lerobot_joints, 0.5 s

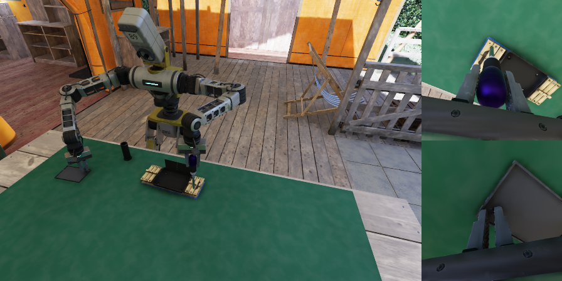R joints 78 44 -103 82 -97 67 -11, 485 -252 25, 0 0 -100, 80 -60 0, 10. L joints 110 64 -112 93 -82 86 45, 457 366 217, 0 0 -100, 30 -95 0, 35. Torso joints 408. Base. Camera 1111 638 852, -78 -23 -59, -30 95 2
{"right_j1.pos": 77.5, "right_j2.pos": 43.6, "right_j3.pos": -103.3, "right_j4.pos": 82.5, "right_j5.pos": -96.8, "right_j6.pos": 67.3, "right_j7.pos": -11.5, "right_grip.pos": 9, "left_j1.pos": 109.8, "left_j2.pos": 63.8, "left_j3.pos": -111.7, "left_j4.pos": 93.1, "left_j5.pos": -81.6, "left_j6.pos": 85.5, "left_j7.pos": 44.9, "left_grip.pos": 31, "t1.pos": 407.7, "forward.pos": 0.0, "left.pos": 0.0, "turn_left.pos": 0.0}

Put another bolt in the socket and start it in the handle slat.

{"right_j1.pos": 77.9, "right_j2.pos": 43.3, "right_j3.pos": -103.8, "right_j4.pos": 82.1, "right_j5.pos": -96.3, "right_j6.pos": 67.1, "right_j7.pos": -11.6, "right_grip.pos": 9, "left_j1.pos": 107.0, "left_j2.pos": 64.5, "left_j3.pos": -111.9, "left_j4.pos": 92.8, "left_j5.pos": -83.1, "left_j6.pos": 83.0, "left_j7.pos": 44.1, "left_grip.pos": 0, "t1.pos": 409.0, "forward.pos": -0.1, "left.pos": 0.0, "turn_left.pos": 0.0}
